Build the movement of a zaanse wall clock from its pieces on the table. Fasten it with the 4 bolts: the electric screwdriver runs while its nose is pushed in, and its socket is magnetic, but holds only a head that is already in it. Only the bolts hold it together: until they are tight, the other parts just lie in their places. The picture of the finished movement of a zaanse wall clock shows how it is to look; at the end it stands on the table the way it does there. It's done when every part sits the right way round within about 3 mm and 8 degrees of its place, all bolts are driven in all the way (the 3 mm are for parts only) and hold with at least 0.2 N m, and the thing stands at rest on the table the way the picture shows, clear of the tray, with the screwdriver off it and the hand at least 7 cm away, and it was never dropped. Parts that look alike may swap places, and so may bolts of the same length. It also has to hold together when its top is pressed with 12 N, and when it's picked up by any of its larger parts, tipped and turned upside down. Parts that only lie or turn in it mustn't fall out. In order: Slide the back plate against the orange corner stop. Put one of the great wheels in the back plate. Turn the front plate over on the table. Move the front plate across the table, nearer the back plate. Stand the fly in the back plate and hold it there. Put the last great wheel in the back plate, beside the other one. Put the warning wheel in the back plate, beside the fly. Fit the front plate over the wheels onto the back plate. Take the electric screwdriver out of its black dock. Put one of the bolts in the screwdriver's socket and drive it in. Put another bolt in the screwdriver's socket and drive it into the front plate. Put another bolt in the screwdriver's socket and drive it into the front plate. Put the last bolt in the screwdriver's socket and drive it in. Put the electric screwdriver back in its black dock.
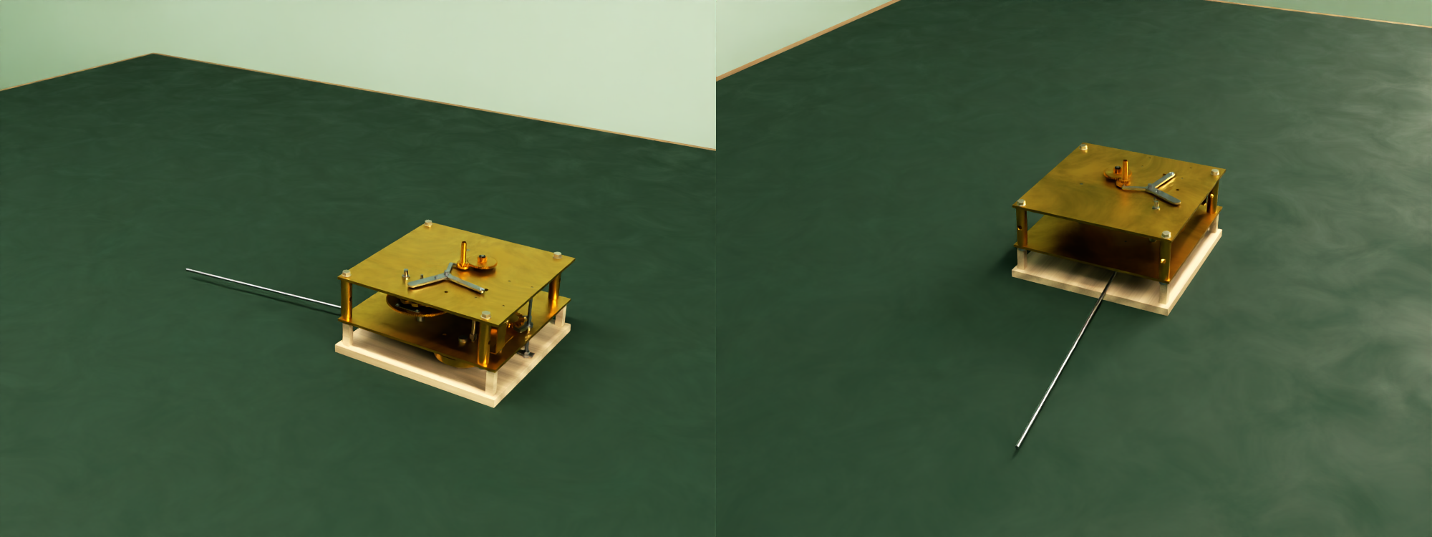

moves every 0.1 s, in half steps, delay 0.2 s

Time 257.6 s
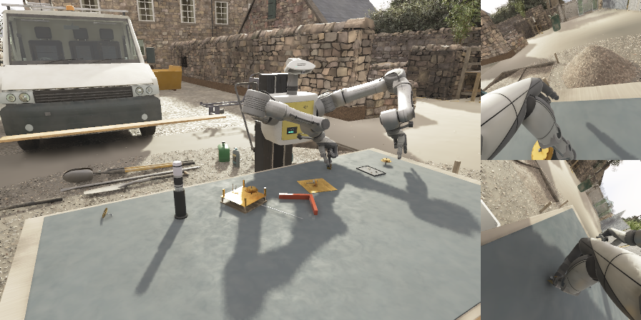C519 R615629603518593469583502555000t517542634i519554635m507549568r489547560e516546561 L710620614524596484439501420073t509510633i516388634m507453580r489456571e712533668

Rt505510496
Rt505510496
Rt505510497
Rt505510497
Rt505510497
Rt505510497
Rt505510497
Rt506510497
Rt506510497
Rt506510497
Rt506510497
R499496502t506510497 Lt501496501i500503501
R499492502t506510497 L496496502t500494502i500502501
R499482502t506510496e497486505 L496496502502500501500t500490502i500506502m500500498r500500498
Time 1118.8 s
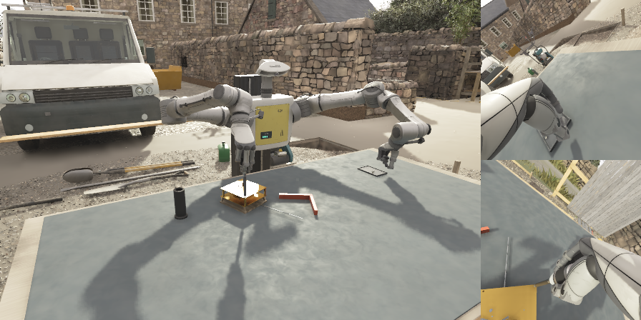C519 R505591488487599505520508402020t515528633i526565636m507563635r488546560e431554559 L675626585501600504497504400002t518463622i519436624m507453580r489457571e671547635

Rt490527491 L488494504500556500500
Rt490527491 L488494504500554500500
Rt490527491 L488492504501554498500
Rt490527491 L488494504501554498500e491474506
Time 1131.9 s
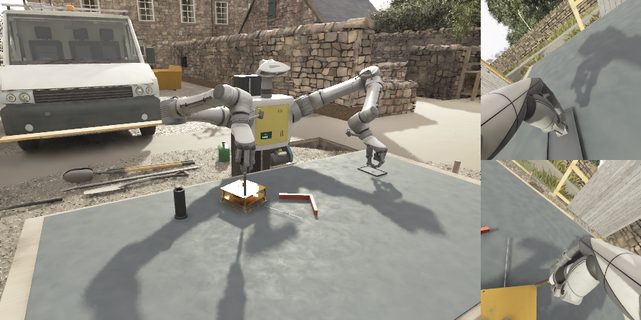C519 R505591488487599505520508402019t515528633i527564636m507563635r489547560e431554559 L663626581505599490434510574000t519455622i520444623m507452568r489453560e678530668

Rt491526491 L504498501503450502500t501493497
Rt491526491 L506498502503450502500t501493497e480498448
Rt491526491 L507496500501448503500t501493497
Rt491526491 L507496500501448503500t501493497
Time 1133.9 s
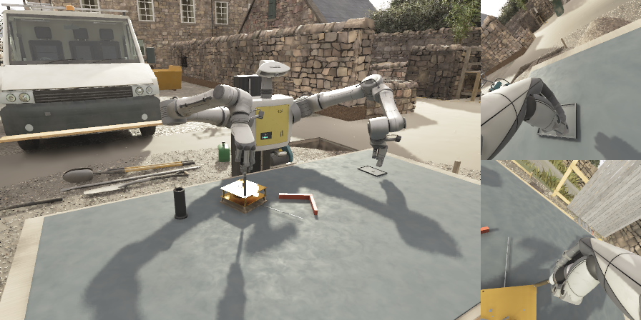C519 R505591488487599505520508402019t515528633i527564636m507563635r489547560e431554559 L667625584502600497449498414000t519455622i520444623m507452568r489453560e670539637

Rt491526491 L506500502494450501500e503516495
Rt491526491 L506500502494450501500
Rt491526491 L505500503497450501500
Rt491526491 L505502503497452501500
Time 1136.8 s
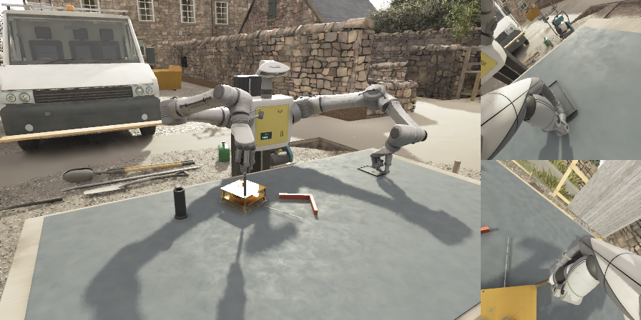C519 R505591488487599505520508402019t515528633i527564636m507563635r489547560e431554559 L668633582506600494539492408000t519455623i520444623m507452568r489453560e675551639

Rt491526491 Lt500501500i500499500
Rt491526491 Lt499505500i499495500m500501505r500502505
Rt491526491 Lt499506500i499494500m499501506r500501506
Rt491526491 Lm499500506r500501506
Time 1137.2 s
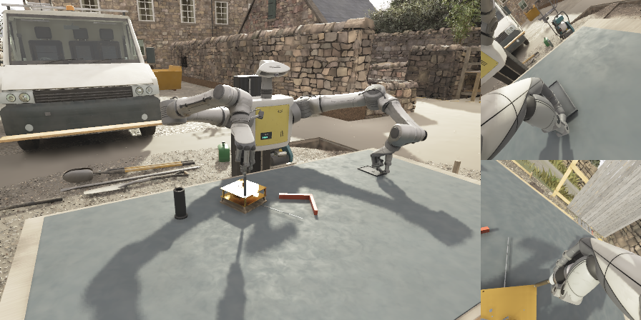C519 R505591488487599505520508402019t515528633i527564636m507563635r489547560e431554559 L668633582506600494539492408000t519456623i520442623m507452568r489454560e675551639

Rt491526491 Lm500500503r500501506
Rt491526491 Lm500500502
Rt491526491 Lm500500502r500501504
Rt491526491 Lm500500502
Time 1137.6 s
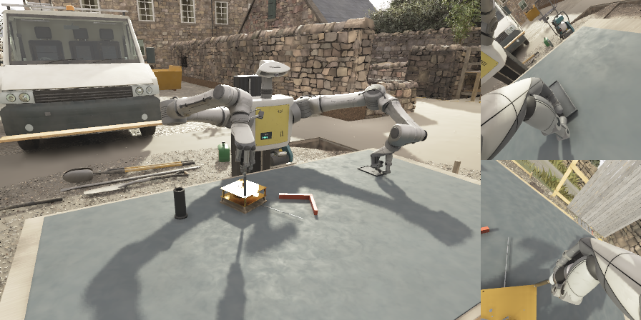C519 R505591488487599505520508402019t515528633i527564636m507563635r489547560e431554559 L668633582506600494539492408001t518462623i519437624m507453575r489456569e675551638

Rt491526491 Lm500500502
Rt491526491 Lm500500502
Rt491526491 Lm500500502
Rt491526491 Lm500500502
Rt491526491 Lm500500502
R501494503t491526491 L501498503m500500502
R501484503t491526491 L499494504
R504472505t491526491 L501490506
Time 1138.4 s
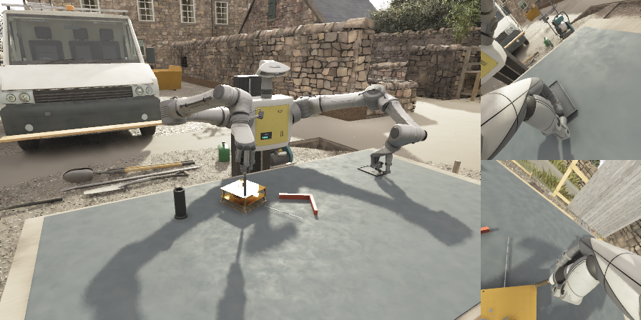C519 R505591488487599505520508402019t515528633i527564636m507563635r489547560e431554559 L668633582506600494539492408001t518462623i519436624m507453579r489456571e675551638

R514462512502502497500t491526491 L504486508502498501500
R528462519506504494500t491526491 L511484509503498502500
R550478533510508492500t491526491e531492480 L527490511507500504500e496502492
R569498548513512487500t491526491 L540498512510500507500
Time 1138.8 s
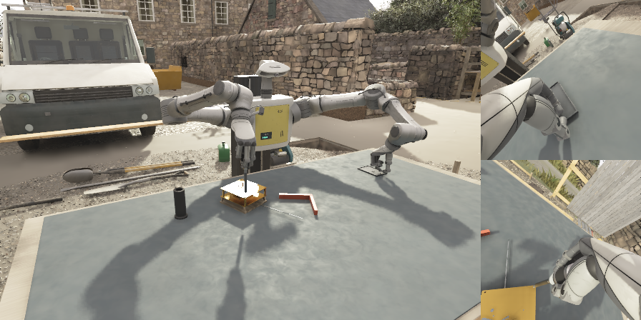C519 R506586488488599506520509402019t515528633i527564636m507563635r489547560e432553558 L668631583506600494539492408001t518462623i519436624m507453580r489456571e675550639

R581506555514512486500t491526491 L547502512512500508500
R583506553517512485500t491526491 L543506512510500507500
R580504553517512485500t491526491 L523516508
R578504552516514484500t491526491 L507522504
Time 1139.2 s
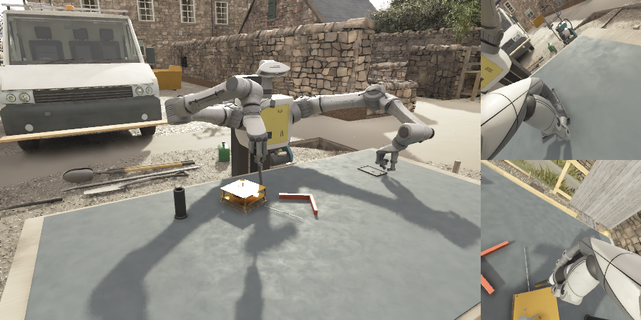C519 R519585497497599515514516402019t515528633i527564636m507563635r489547560e438553554 L675630585501600501540500408001t518462623i519436624m507453580r489456571e675552638

R578506552516514484500t491526491 L496516502
R579510551516512484500t491526491 L494504498500500500500
R578512552516512484500t491526491 L494500498
R577514554516512484500t491526491
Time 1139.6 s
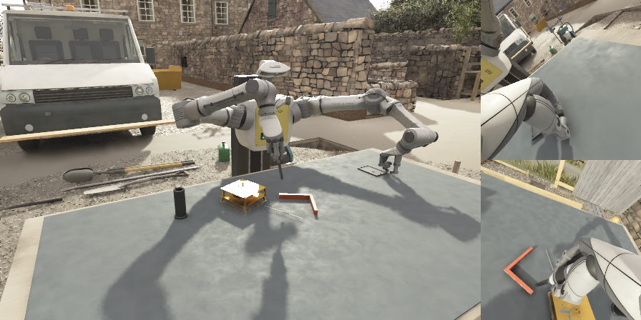C519 R537587509510596527506526404019t515528633i527564636m507563635r489547560e447555548 L678633586500600503540503408001t518462623i519436624m507453580r489456571e674555637

R577514554514512483500t491526491
R575514553512512482500t491526491
R575516553512512482500t491526491
R574516552513512480500t491526491
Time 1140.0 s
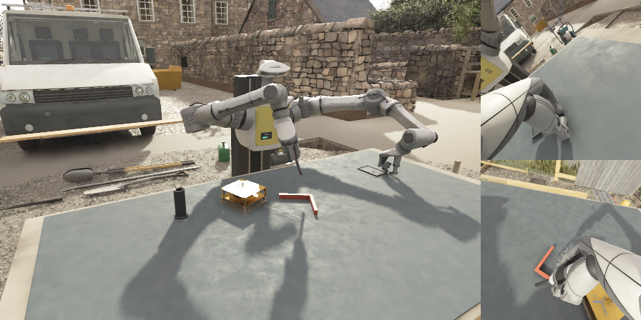C519 R554590520524590536502536407019t515528633i527564636m507563635r489547560e457559543 L677634585500600503540503408001t518462623i519436624m507453580r489456571e674556636

R575518553512512479500t491526491
R575518553511514481500t491526491
R574518555511514481500t491526491
R575520553511512481500t491526491
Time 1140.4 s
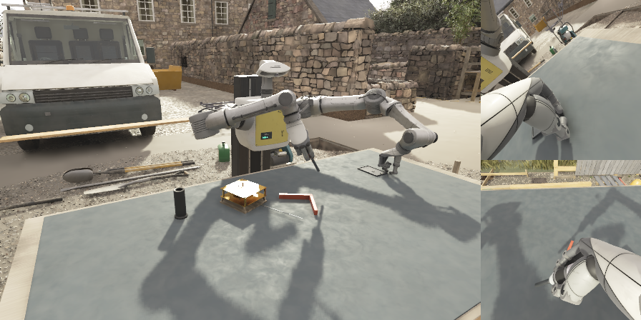C519 R571594531540582541499545411019t515528633i527564636m507563635r489547560e466564540 L677634585500600503540503408001t518462623i519436624m507453580r489456571e674556636

R574522552511512481500t491526491
R574524552511512481500t491526491
R574526552509512479500t491526491
R574528552506512480500t491526491
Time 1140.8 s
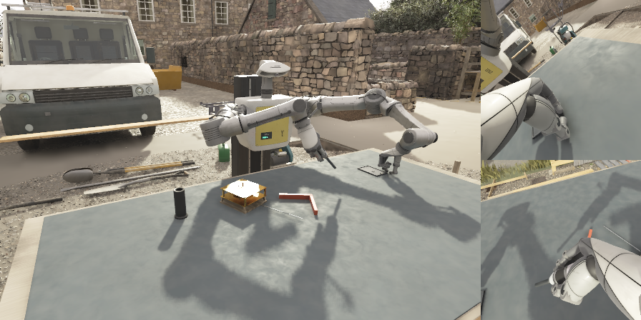C519 R588599543554572543497552415019t515528633i527564636m507563635r489547560e476570537 L677634585500600503540503408001t518462623i519436624m507453580r489456571e674556636

R574530552506512480500t491526491
R572532551507512478500t491526491
R572532551507512478500t491526491
R574532552506514480500t491526491
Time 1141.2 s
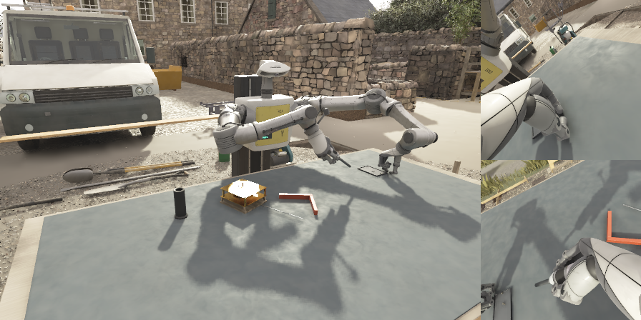C519 R605605553567561542498558419019t515528633i527564636m507563635r489547560e489577537 L678634585500600503540503408001t518462623i519436624m507453580r489456571e674556636

R575532553504514479500t491526491
R577532554504512479500t491526491
R569534548505512482500t491526491
R554534541506510484500t491526491
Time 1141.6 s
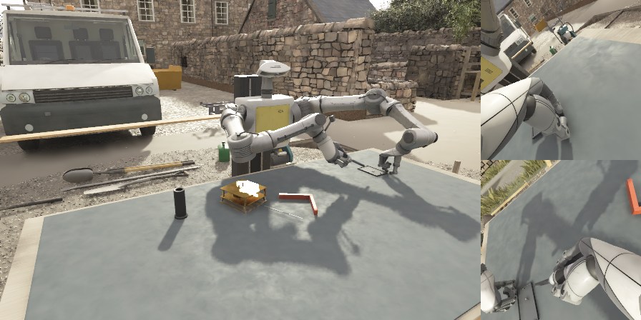C519 R622612564579548538499563422019t515528633i527564636m507563635r489547560e503587538 L678634585499600503540503408001t518462623i519436624m507453580r489456571e674556636

R531536526502506489500t491526491
R511538509t491526491
R500528500t491526491
R497516498t491526491
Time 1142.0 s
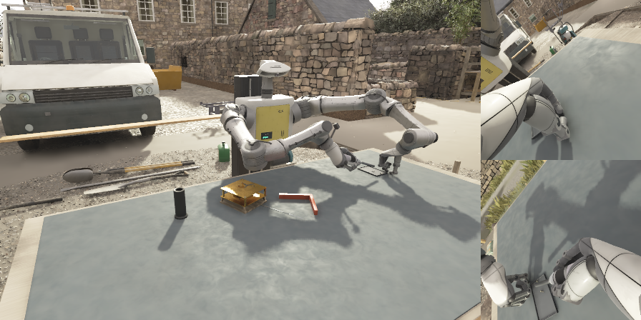C519 R635619573586537534501566425019t515528633i527564636m507563635r489547560e514597543 L678634585499600503540503408001t518462623i519436624m507453580r489456571e674556636

Rt491526491
R497500501t491526491
R497498501t491526491
Rt491526491
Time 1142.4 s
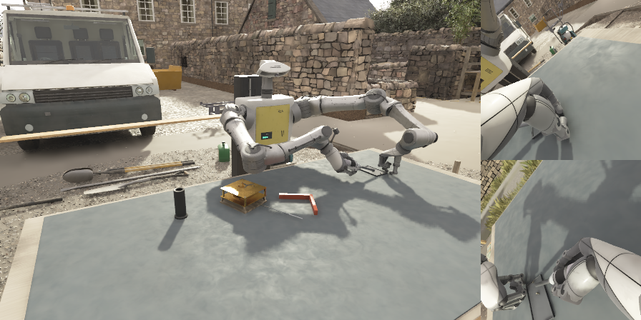C519 R635624573587537534502565424019t515528633i527564636m507563635r489547560e514600543 L678634585499600503540503408001t518462623i519436624m507453580r489456571e674556636

Rt491526491
Rt491526491
Rt491526491
Rt491526491
Rt491526491
Rt491526491
Rt491526491
Rt491526491
Rt491526491
Rt491526491
Rt491526491
Rt491526491
Rt491526491
Rt491526491
Rt491526491
Rt491526491
Rt491526491
Rt491526491
Rt491526491
Rt491526491
Rt491526491
Rt491526491
Rt491526491
Rt491526491
Rt491526491
Rt491526491
Rt491526491
Rt491526491
Rt491526491
Rt491526491
Rt491526491
Rt491526491
Rt491526491
Rt491526491
Rt491526491
Rt491526491
Rt491526491
Rt491526491
Rt491526491
Rt491526491
Rt491526491
Rt491526491
Rt491526491
Rt491526491
Rt491526491
Rt491526491
Rt491526491
Rt491526491
Rt491526491
Rt491526491
Rt491526491
Rt491526491
Rt491526491
Rt491526491
Rt491526491
Rt491526491
Rt491526491
Rt491526491
Rt491526491
Rt491526491
Rt491526491
Rt491526491
Rt491526491
R499500502t491526491
R503502499t491526491
R506506499500502500500t491526491
R507508497t491526491
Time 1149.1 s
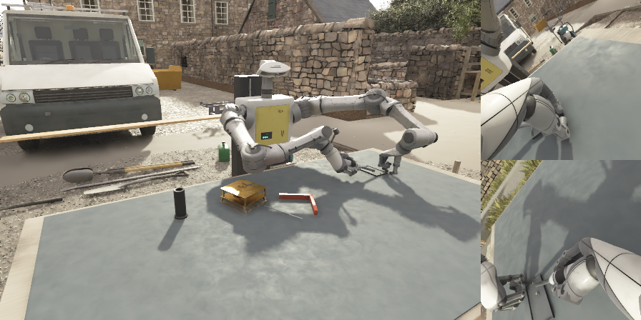C519 R635624573587537534501565424019t515528633i527564636m507563635r489547560e514600543 L678634585499600503540503408001t518462623i519436624m507453580r489456571e674556636

R508510496t491526491
R508508496t491526491
R504504498t491526491
R501500498t491526491
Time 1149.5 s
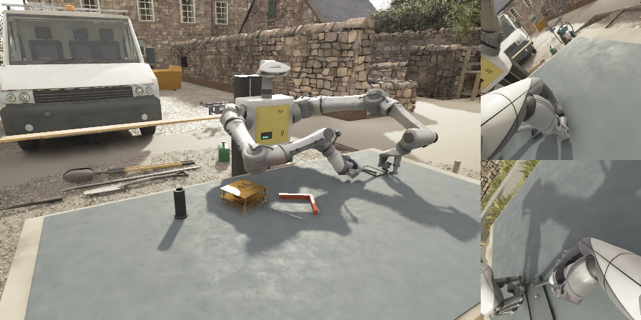C519 R637627572587537533501565424019t515528633i527564636m507563635r489547560e515601544 L678634585499600503540503408001t518462623i519436624m507453580r489456571e674556636

R498500499499502502500t491526491
Rt491526491
Rt491526491
Rt491526491
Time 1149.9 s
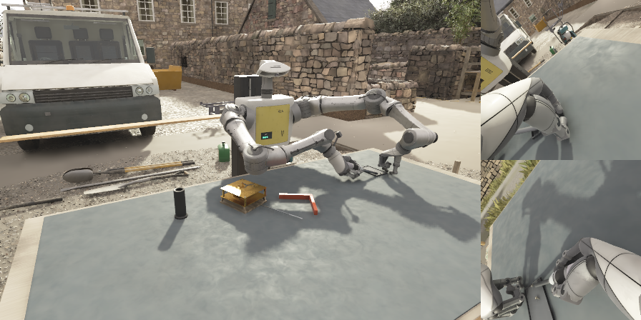C519 R638627571587537532500565424019t515528633i527564635m507562635r489547560e516601545 L678634585499600503540503408001t518462623i519436624m507453580r489456571e674556636

Rt491526491
Rt491526491
R499498502t491526491
Rt491526491
R503498502t491526491
R507498504499498502500t491526491
R511498505t491526491
R513498506t491526491
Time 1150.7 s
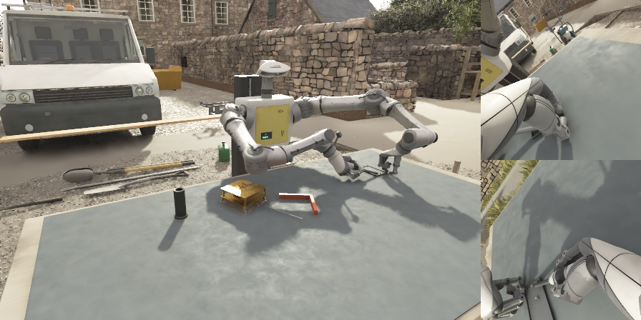C519 R639627571587537532500565424019t515528633i527564635m507562635r489547560e516601545 L678634585499600503540503408001t518462623i519436624m507453580r489456571e674556636

R512498508t491526491
R512498508501500503500t491526491
R512496508t491526491
R513496509t491526491
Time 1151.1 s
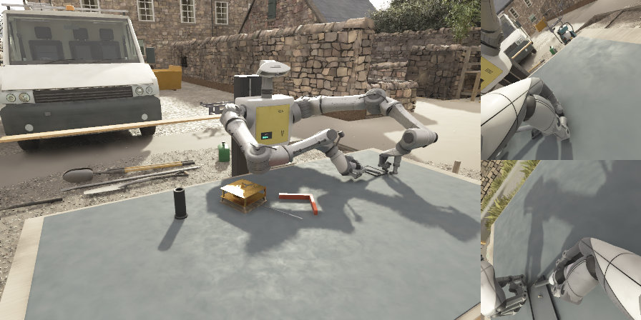C519 R641627572587537533501565424019t515528633i527564635m507562635r489547560e519601546 L678634585499600503540503408001t518462623i519436624m507453580r489456571e674556636

R513498509t491526491
R512498508t491526491
R512498508t491526491
R509498504t491526491
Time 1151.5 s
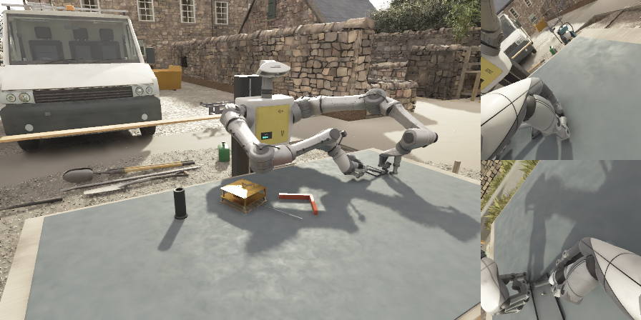C519 R645627574587538533501565424019t515528633i527564635m507562635r489547560e522601547 L678634585499600503540503408001t518462623i519436624m507453580r489456571e674556636

R507498500t491526491
R506498499t491526491
R504498498t491526491
R503498499t491526491
